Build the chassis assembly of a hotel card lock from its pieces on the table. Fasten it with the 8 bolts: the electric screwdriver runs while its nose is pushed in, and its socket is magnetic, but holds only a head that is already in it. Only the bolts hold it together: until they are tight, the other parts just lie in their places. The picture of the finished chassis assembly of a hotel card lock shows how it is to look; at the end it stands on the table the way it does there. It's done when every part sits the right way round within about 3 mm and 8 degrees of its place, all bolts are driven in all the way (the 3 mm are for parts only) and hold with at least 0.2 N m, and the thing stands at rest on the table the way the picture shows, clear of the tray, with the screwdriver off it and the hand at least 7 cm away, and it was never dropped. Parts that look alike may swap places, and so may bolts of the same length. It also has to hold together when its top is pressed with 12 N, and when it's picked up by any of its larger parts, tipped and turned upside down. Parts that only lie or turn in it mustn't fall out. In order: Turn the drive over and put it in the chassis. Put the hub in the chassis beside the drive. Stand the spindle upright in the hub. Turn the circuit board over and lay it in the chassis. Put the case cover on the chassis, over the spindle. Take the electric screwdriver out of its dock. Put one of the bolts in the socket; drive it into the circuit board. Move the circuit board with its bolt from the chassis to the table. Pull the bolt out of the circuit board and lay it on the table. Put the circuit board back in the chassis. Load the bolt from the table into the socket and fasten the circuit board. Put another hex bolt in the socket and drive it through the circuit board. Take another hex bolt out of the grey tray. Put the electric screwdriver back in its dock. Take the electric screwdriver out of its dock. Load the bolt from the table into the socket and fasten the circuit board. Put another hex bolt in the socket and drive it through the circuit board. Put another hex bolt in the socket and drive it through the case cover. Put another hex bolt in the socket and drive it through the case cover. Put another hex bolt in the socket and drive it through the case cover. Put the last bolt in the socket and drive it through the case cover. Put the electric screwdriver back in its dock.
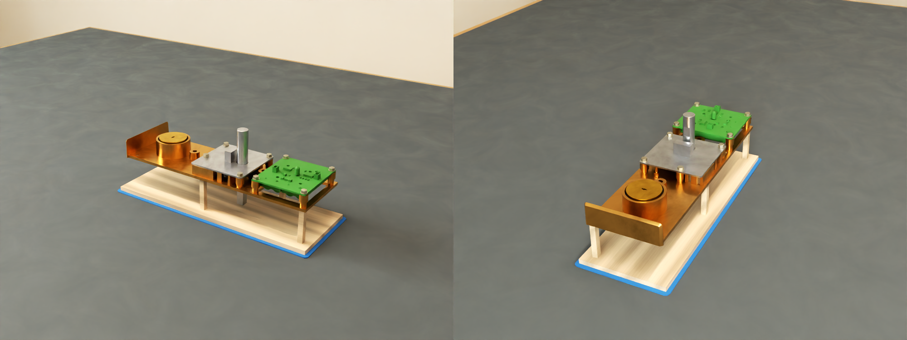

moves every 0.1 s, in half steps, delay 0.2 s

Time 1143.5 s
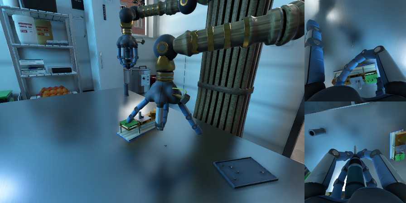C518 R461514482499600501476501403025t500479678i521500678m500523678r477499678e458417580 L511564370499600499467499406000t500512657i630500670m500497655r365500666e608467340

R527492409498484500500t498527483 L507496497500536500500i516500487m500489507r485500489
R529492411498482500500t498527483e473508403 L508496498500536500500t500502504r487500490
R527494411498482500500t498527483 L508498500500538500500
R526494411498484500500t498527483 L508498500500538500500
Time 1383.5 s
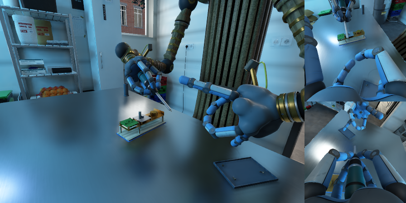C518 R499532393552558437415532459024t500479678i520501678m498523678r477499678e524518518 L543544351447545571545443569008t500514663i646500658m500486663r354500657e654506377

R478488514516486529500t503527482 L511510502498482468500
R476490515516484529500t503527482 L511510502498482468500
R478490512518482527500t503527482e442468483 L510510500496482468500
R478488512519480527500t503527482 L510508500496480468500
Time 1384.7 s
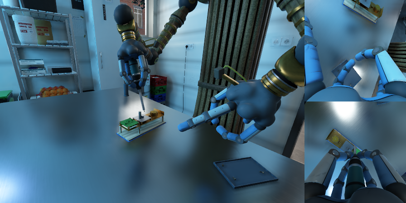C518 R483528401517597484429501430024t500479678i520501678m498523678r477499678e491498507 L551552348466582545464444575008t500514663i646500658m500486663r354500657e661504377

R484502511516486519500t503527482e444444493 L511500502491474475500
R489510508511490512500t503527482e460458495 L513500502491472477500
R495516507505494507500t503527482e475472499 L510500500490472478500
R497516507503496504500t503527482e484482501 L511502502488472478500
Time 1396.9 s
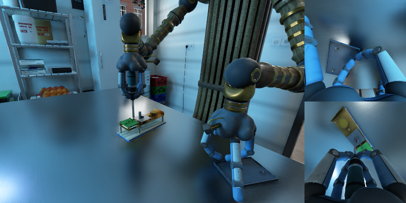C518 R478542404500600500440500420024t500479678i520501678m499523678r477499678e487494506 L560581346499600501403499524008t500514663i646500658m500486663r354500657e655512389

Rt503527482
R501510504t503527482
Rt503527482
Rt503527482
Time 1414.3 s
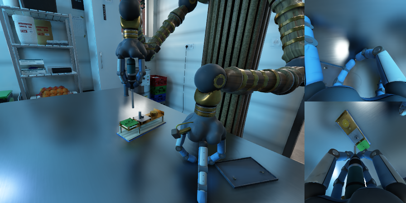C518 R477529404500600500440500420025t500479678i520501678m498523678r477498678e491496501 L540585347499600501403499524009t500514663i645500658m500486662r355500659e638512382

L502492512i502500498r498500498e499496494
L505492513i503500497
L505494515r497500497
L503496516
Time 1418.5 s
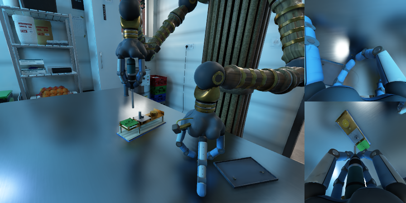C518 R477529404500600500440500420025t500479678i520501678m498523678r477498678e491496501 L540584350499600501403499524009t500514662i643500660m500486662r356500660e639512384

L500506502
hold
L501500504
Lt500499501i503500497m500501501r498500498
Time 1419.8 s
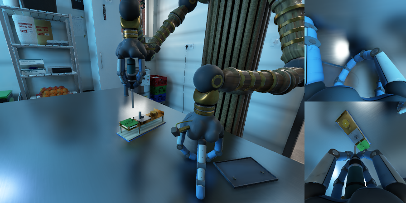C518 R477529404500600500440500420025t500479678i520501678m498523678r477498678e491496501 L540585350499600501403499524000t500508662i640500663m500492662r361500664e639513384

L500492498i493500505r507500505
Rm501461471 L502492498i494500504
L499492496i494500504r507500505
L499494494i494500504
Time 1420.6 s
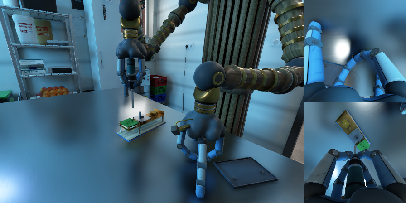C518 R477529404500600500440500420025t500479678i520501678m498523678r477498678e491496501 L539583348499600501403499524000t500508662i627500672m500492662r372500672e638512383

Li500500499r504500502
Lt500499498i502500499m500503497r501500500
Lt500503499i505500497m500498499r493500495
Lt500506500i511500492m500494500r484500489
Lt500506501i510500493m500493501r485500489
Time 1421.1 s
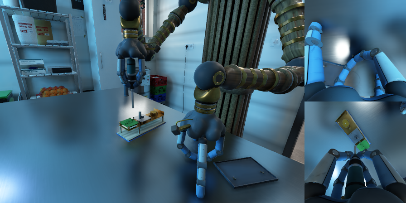C518 R477529404500600500440500420025t500479678i520501678m498523678r477498678e491496501 L539583348499600501403499524000t500508662i629500671m500492662r373500672e638512383

Li508500494r488500490
Li508500493
L501496506i505500496
L502492508i505500496r499500499
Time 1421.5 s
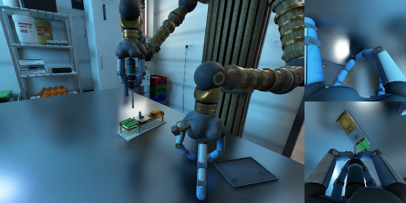C518 R477529404500600500440500420025t500479678i520501678m498523678r477498678e491496501 L540583348499600501403499524009t500514663i639500663m500486662r356500659e638512383

L504492509i505500496e501496494
L504492509
L502494508
hold
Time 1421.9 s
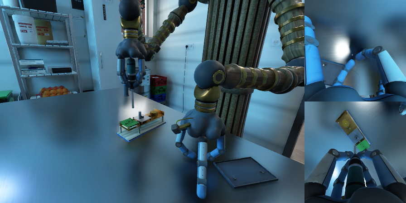C518 R477529404500600500440500420025t500479678i520501678m498523678r477498678e491496501 L540582349499600501403499524010t500515663i644500659m500485663r354500657e639512383

hold
hold
hold
hold
hold
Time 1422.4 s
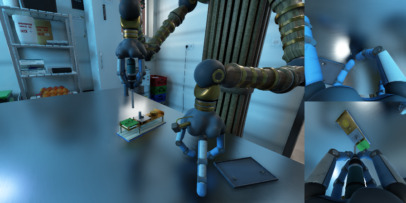C518 R477529404500600500440500420025t500479678i520501678m498523678r477498678e491496501 L540582350499600501403499524010t500515663i646500658m500485663r354500657e639512383

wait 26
Lt500502500m500498500
L500498498
L497498493
L495498487
L495500483
L495504487
L497510496
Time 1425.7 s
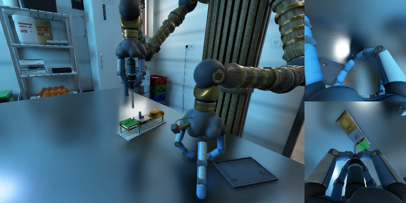C518 R477529404500600500440500420025t500479678i520501678m498523678r477498678e491496501 L539582347499600501403499524014t500517663i646500658m500483663r354500657e637511381

L500510502
L502508502
hold
hold
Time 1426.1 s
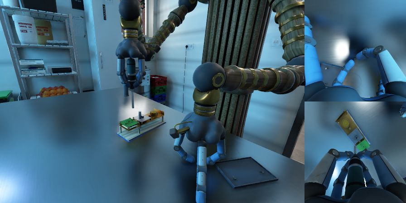C518 R477529404500600500440500420025t500479678i520501678m498523678r477498678e491496501 L538584345499600501403499524014t500517663i646500658m500483663r354500657e637511381

L501498504
hold
hold
hold
hold
L500498502
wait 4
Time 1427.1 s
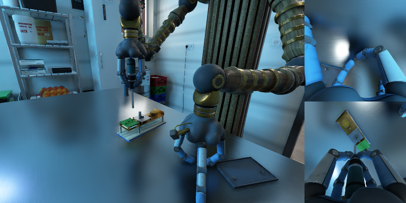C518 R477529404500600500440500420025t500479678i520501678m498523678r477498678e491496501 L538585345499600501403499524014t500517663i646500658m500483663r354500657e637511381

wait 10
Lt500498500m500502500
Lt500495500m500505500
Lt500495500
Lt500495500m500505500
Lt500495500m500505500
Lt500495500m500505500
Lt500500499m500501499
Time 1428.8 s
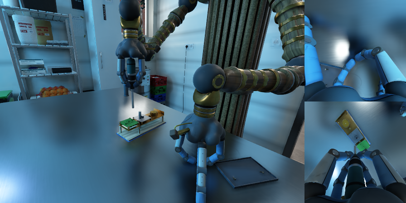C518 R477529404500600500440500420025t500479678i520501678m498523678r477498678e491496501 L538585345499600501403499524002t500510663i646500658m500489663r354500657e637511381

Lt500499498i497500502m500503497r503500503
Li495500504r507500506
Lt500497499i494500505m500504498r508500506
Li494500505r505500504
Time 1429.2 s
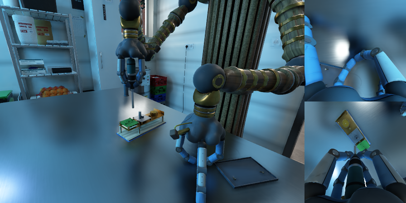C518 R477529404500600500440500420025t500479678i520501678m498523678r477498678e491496501 L538585345499600501403499524000t500509663i644500659m500490663r355500659e637511381

Li494500505r505500503
Lr504500503
Li497500502
Li498500501
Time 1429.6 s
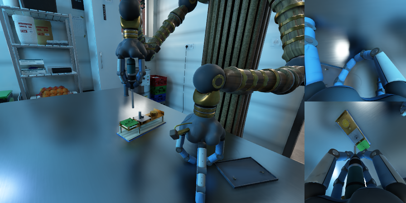C518 R477529404500600500440500420025t500479678i520501678m498523678r477498678e491496501 L538585345499600501403499524000t500509663i637500665m500490664r364500665e637511381

Li498500501
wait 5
L500496502
R504498501497502496500e494496503 L500490502
R508498498493506493500e492498512 L503480504
R510498498488512490500e492500520 L503468504i499500501
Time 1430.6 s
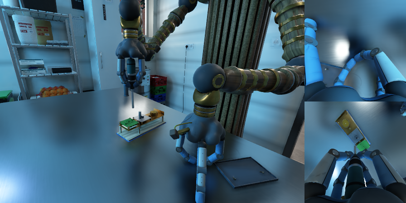C518 R478529404501600499439500420025t500479678i520501678m498523678r477498678e490496502 L538584345499600501403499524000t500509663i635500666m500490664r365500666e637511381

R516498497483514487500e493504528 L500458502500504502500
R521498494480518481500e502512532 L500454502503508504500
R525500493477520478500 L503456504507514507500
R525500491477520478500 L504466501510520510500e515486481
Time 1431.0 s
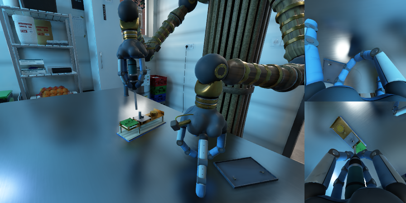C518 R481530402510599487431498428025t500479678i520501678m498523678r477498678e490498508 L538576346498600501404497527000t500509663i634500667m500490664r365500666e638510379

R525502491479520476500 L504474499512524512500
R525502491479520476500 L502478502513528514500
R523504491479520476500 L501480504515530515500
R525502491481520473500i462500471 L502480502514528518500
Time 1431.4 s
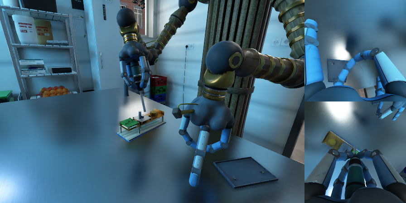C518 R487530398524592469420500440025t500479678i520501678m498523678r477498678e500506513 L538570346490599511411486543000t500509663i634500667m500490664r365500666e642508377

R525502491481518473500 L502480502514528518500e515490485
R525502491481518473500 L503480504512528520500
R523502491482518471500 L502480502512528520500
R523504491484516471500 L502482502510528520500
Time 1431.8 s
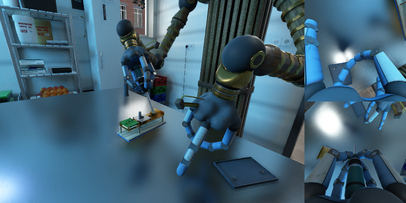C518 R493531395536580452413510451025t500479678i520501678m498523678r477498678e511513517 L538566346481595524425470559000t500509663i634500667m500490664r365500666e647506375

R525504491484514471500 L502482502510528522500
R525504491484514469500 L501480504510526522500e508490490
R525504491484514469500 L501480504509526523500
R525506491484512469500 L503482504507526525500
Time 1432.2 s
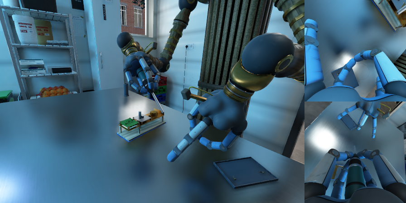C518 R499532392547563438412525459025t500479678i520501678m498523678r477498678e521518519 L538562347472589536446454571000t500509663i634500667m500490664r365500666e649505374

R525504491486512468500 L503482504507526525500
R527504491487510466500 L503482504507524525500
R527506491487508466500 L501482504507524527500
R526506489485508466500 L501482504507524527500
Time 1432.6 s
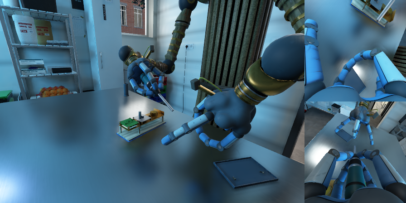C518 R504533389554543428417542463024t500479678i520501678m498523678r477498678e530521521 L538558348464581547471443576000t500509663i634500667m500490664r365500666e651504373

R524504489485508466500 L501482504505522527500
R525506491487506466500 L501482504504520530500
R525506491489504465500 L503482504504520530500
R523506491490504469500 L503482504504520530500e498496492
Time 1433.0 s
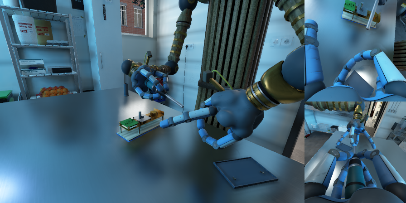C518 R510534385559520422429559462024t500479678i520501678m498523678r477498678e536522521 L538554348456570557498436577000t500509663i634500667m500490664r365500666e651505374

R519504492491504475500 L501482504502518530500t500498498
R513502495493502483500 L501482504502518530500
R510500500496500491500 L501482506502518532500
R504498501 L501482504502516532500
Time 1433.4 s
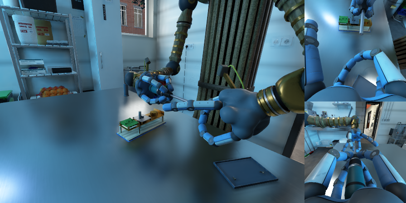C518 R514535383559503420441569459024t500479678i520501678m498523678r477498678e538523521 L538549349450558565524437574000t500509663i634500667m500490664r365500666e651505374

R502496502500500498500 L501482506502516532500
L501482506501514535500
L503484506501512535500
L503482504501512535500
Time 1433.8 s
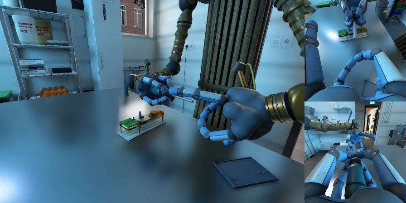C518 R515535383559501420443571458024t500479678i520501678m498523678r477498678e539523521 L538545350446543572548446569000t500509663i634500667m500490664r365500666e649506375

L501482504501512535500
L501482504498510533500
L501482504499508535500
L501482506501506535500e487500496
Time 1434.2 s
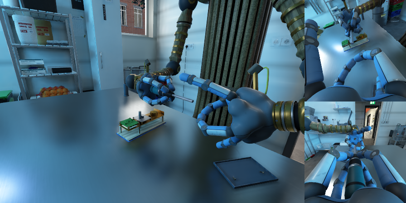C518 R515535383559501420443570458024t500479678i520501678m498523678r477498678e539523521 L538541350442529577566461564000t500509663i634500667m500490664r365500666e646507376

L499482506501506535500
L501482506499504535500
L501484506499504535500m499504497
L501484504498504533500
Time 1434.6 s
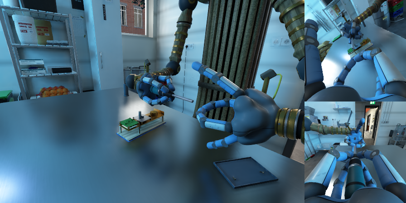C518 R515535383559501420443570458024t500479678i520501678m498523678r477498678e539523521 L538537351440513579577481561000t500509663i634500667m500490664r365500666e644508377

L501486504499504527500
L499490504500502518500
L501492506500500510500
Rt500528482 L501496504499500504500
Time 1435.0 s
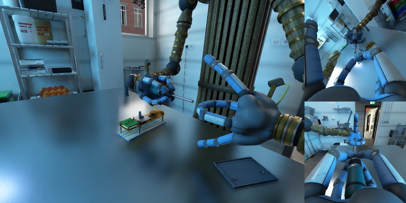C518 R515535383559501420443570458024t500479678i520501678m498523678r477498678e539523521 L538534351441501581581498559000t500509663i634500667m500490663r365500666e640508377

L501498504
Lm500504498
hold
hold
Lm500504497
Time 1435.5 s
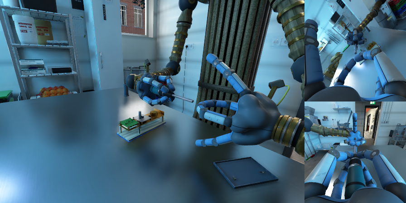C518 R515535383559501420443570458024t500479678i520501678m498523678r477498678e539523521 L538534351441500581581500559000t500509663i634500667m500490664r365500666e640508377

hold
hold
hold
hold
hold
